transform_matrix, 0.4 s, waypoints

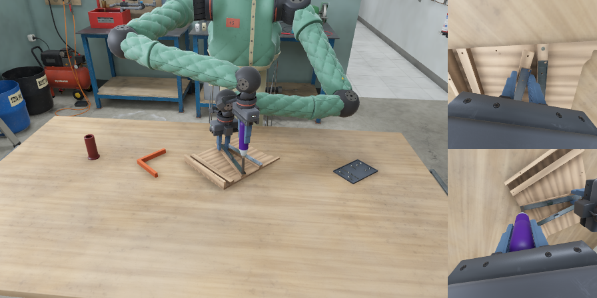R 777 49 179, 1 -2 -100, -86 -50 0, 34. L 622 -42 41, -2 -7 -100, -52 85 -5, 24. Base. Camera 1798 80 760, -85 -9 -53, -10 99 0
right matrix: 0.503 -0.864 0.010 0.777 -0.864 -0.503 -0.015 0.049 0.018 -0.001 -1.000 0.179; gripper: 0.034
left matrix: -0.856 -0.517 -0.023 0.622 -0.514 0.855 -0.073 -0.042 0.057 -0.051 -0.997 0.041; gripper: 0.024
base: 0.000 0.000 0.000

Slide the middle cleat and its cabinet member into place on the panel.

right matrix: 0.503 -0.864 0.010 0.777 -0.864 -0.503 -0.020 0.049 0.023 0.001 -1.000 0.177; gripper: 0.000
left matrix: -0.856 -0.517 -0.022 0.623 -0.514 0.854 -0.074 -0.042 0.057 -0.051 -0.997 0.037
